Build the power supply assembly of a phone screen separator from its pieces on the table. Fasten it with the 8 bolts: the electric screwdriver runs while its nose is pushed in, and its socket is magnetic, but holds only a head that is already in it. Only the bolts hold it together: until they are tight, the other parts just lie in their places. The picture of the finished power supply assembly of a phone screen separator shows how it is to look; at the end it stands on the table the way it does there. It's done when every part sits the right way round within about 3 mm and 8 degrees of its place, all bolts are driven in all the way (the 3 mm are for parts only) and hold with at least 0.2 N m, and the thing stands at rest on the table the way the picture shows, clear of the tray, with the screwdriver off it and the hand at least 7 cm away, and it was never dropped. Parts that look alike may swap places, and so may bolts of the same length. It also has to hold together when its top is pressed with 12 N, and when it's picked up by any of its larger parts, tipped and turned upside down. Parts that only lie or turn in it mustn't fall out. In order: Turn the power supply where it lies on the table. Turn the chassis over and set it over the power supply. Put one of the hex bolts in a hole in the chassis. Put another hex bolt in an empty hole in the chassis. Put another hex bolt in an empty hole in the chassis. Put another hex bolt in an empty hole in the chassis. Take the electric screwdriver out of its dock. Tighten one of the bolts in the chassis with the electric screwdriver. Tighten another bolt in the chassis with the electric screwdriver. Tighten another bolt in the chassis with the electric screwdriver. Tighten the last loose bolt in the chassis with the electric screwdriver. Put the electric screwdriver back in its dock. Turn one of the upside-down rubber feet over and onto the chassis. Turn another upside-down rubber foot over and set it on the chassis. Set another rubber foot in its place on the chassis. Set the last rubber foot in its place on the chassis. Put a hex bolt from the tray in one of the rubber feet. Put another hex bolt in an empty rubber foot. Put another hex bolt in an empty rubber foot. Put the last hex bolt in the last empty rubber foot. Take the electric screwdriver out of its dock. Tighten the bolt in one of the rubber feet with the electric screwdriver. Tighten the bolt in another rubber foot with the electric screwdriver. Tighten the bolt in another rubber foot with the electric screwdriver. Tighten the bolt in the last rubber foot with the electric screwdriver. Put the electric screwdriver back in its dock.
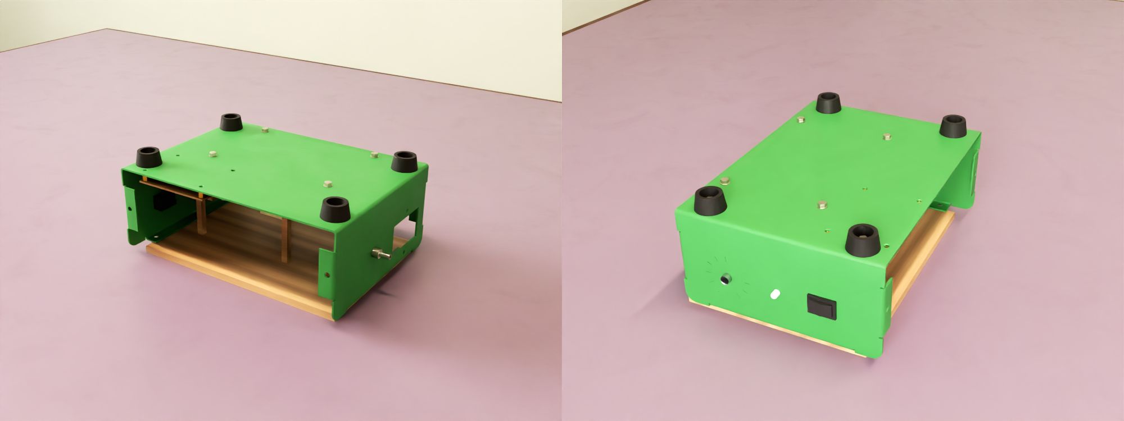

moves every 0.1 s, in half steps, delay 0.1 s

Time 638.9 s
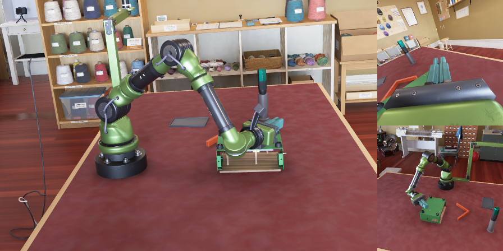C520 R559634609565500576575508435005e487571601

R485516463503496480500
R496524485502498488500
R502524500
R503518505
hold
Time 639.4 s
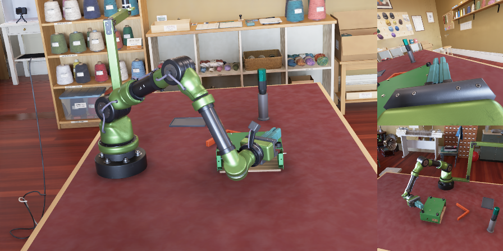C520 R556639603562489578578499437005e487582589

R500504500
R500502500
hold
hold
hold
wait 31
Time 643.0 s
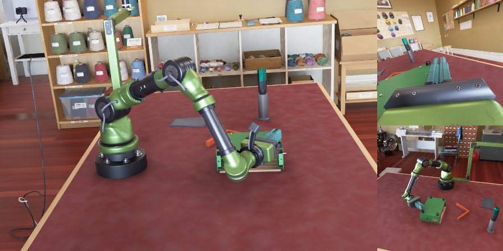C520 R557640603562490578578499437005e487582589

R500502500
R502506500
R502508500
R502510500
R502510500
R502510500
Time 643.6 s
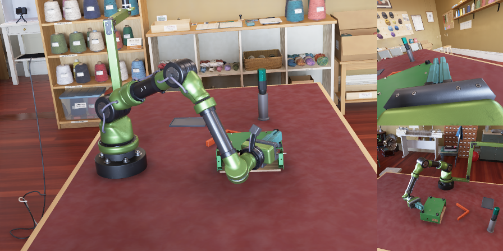C520 R557641603562490578578499437005e488584589

R500506500
hold
R500502500
hold
hold
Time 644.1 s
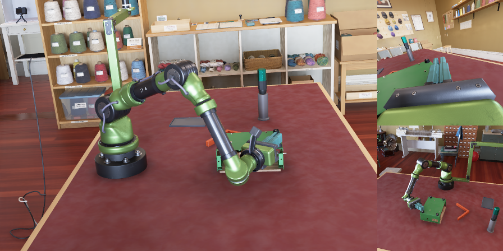C520 R557643603562490578578499437005e488585589

hold
R500500502
hold
R500502500
hold
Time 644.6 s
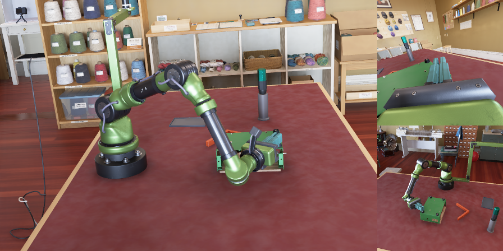C520 R557643603562490577578499437005e489585589

R500502500
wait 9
R500502500
hold
R500500500
hold
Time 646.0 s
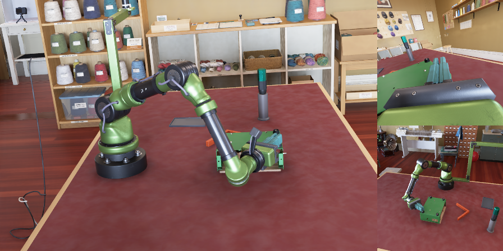C520 R557643603562490578578499437005e489585589

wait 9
R500500498500500500514
R500500498500500500506
R500500500
hold
hold
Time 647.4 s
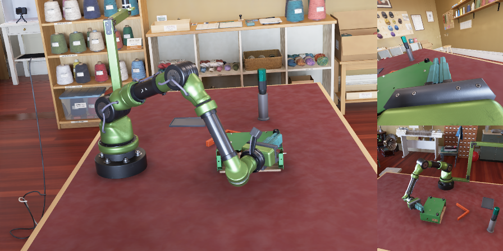C520 R557643603562490578578499437005e489585589

hold
hold
hold
hold
hold
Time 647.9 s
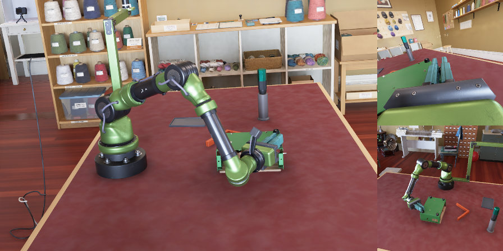C520 R557643603562490578578499437011e489585589

hold
hold
hold
hold
hold
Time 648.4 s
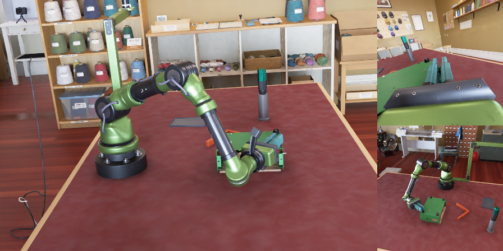C520 R557643603562490578578499437011e489585589

hold
hold
hold
hold
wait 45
R500496500
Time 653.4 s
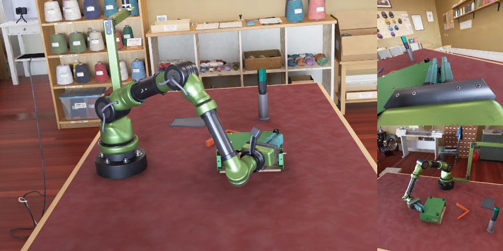C520 R557643603562490578578499437011e489585589

R500490500
R497480495
R492470497500496500504
R490464511498488502500
R489462531493480505511
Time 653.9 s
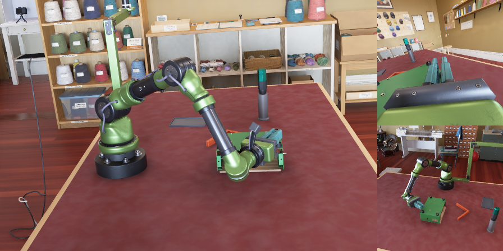C520 R556639603562490578579499438011e487583589

R493468560491470509500
R497476585488464510509
R503478598486462512500
R505478602486464514509
R504480604484468514500
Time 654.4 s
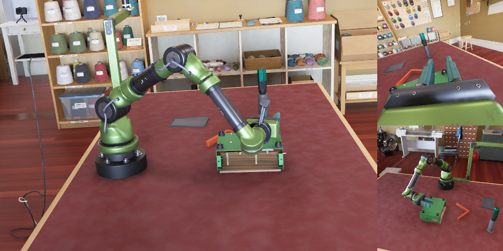C520 R555631619539502592592501461030e488575598

R502480606484472512507
R502482604484476512500
R502482604484480512503e504476569
R504478604482484511500
R506476606482486511500
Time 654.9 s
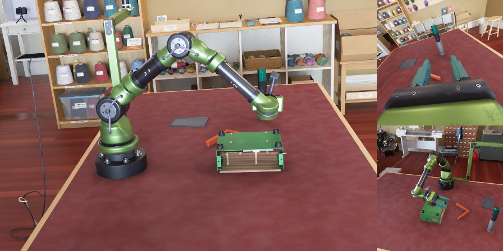C520 R556626647513519597598509485049e490569615

R507476602480490511500
R507478598480492509500
R508478596478496509500
R509478599476498509500
R512480597477500507500
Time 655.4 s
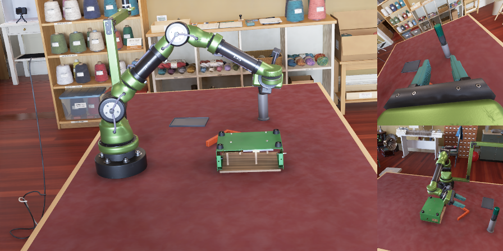C520 R557620677502540592598517491049e488563632

R513480597475502504500
R513480597471506504500
R513480599469508501500
R513482599468512499500
R512486597466514499500
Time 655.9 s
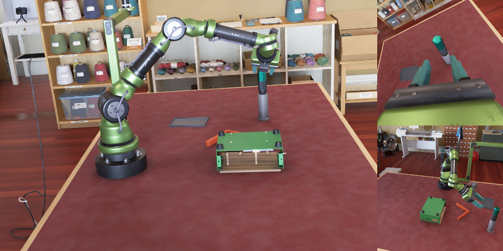C520 R561614703503562578597517483049e484562648

R511486589466514497500
R510486580466516495500
R512488569468516495500
R509494558471514493500
R508504540479512495500
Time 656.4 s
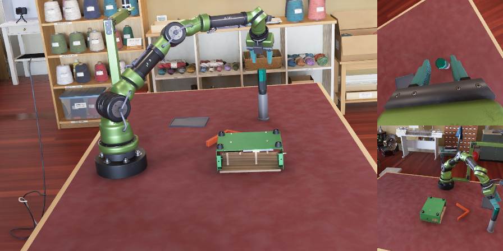C520 R564611725515583554594505466049e482569665

R504508527486508496500
R504512511
R501510506
R502506500500500500500
R500502500
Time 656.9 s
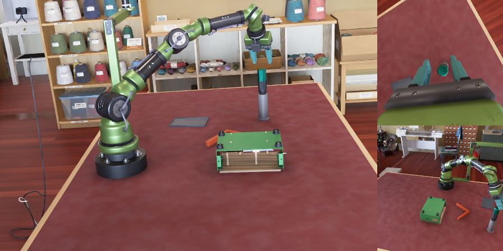C520 R564613730519587546592500461049e484576670

hold
hold
hold
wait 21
R500504500
R502510500500502500500
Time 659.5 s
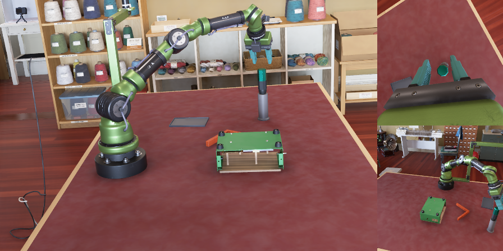C520 R564613730519587546592500462049e484576670

R502522500
R500534500500502500500
R500546502
R500556502500502500500
R500562500
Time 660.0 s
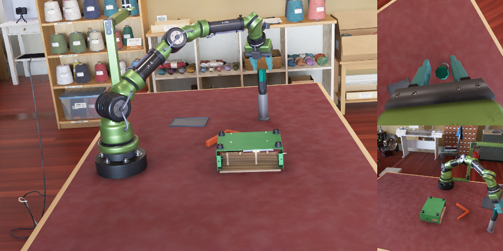C520 R565620730520587546592500460049e482575672

R500558498
R502550498
R502540500
R500526500
R500514500
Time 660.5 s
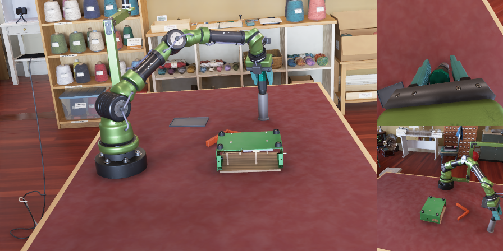C520 R565635730520587546592500460049e482577674

hold
R500502500
hold
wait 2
R500498500500500500460
R500498500500500500460
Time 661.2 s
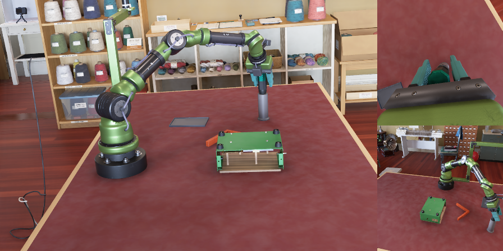C520 R565636730520587546592500460049e482577674

R500500500500500500460
hold
R500500500500500500460
R498500500500500500490
R498500500500500500490
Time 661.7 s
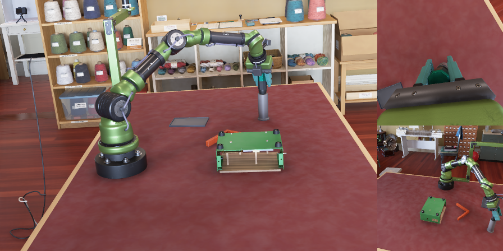C520 R565636730520587546592500460036e482577674

R498500500500500502490
hold
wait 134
R498498500
R500492500
R500480500
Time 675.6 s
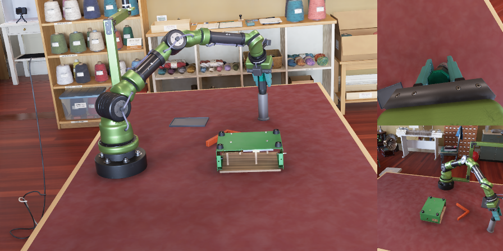C520 R565636730520587546591500460036e482577674

R500464500
R500446498
R500432498
R500422498
R503416496
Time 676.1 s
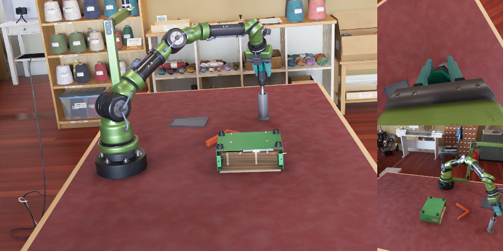C520 R565624729520587545591500460036e482576673

R504422484500498500500
R505440468500496500500
R506462444500494500500
R507480414498490500500
R506492406500488500500
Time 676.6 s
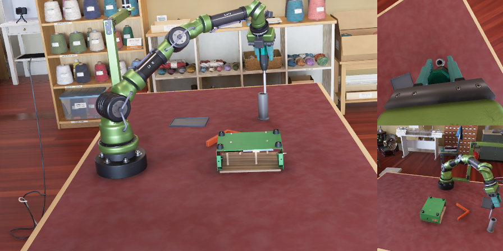C520 R566609723519587546592500462036e485574667

R505498400498490500500
R503500399498490500500
R500500397500488500500
R498500394500488502500
R496498394498490502500
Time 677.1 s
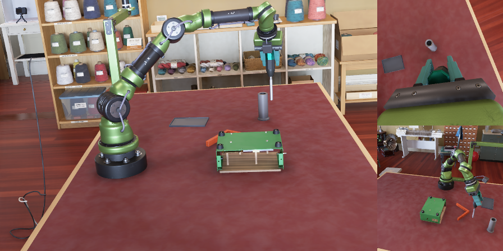C520 R567608693514587548596500473036e483564656

R494496396498490500500
R492496396500490500500
R490498395500488500500
R490496393500488500500
R488496395500490500500
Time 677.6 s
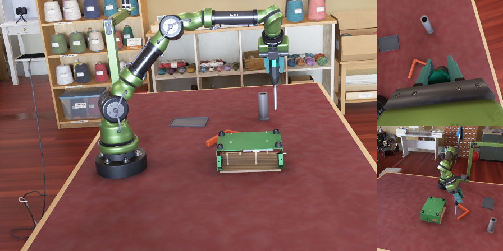C520 R566607665509587549598500483036e483560644

R481498396500490502500
R478502406500490502500
R478506416500490500500
R482512433500492500500
R487516453500494500500
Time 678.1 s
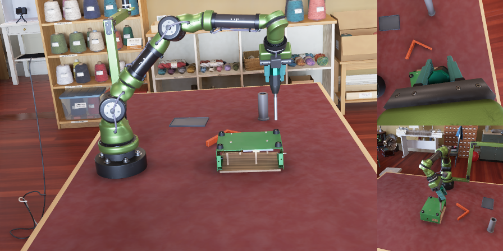C520 R561608640504587550600500492036e484559633

R494516475
R497514491
R498508500
hold
hold
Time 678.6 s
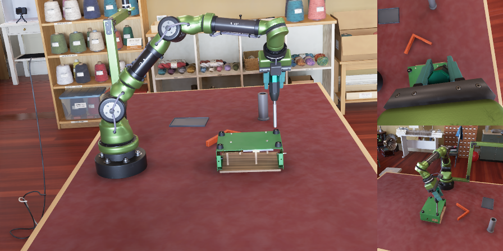C520 R559612636503587550600500494036e484560631

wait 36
R500500500
R502502500
R502506498
R502508498
R502510498
R502508500
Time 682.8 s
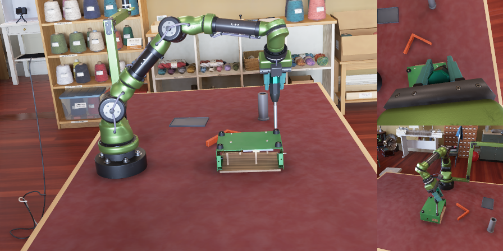C520 R560613636503587550600500494036e484560631

R502506500
R500506500
R500504502
hold
R502504502
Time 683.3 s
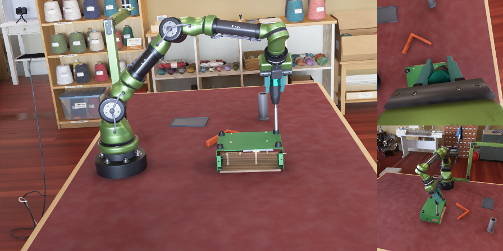C520 R560615636503587550600500494036e485560631

R502504502
R501502504
hold
hold
hold
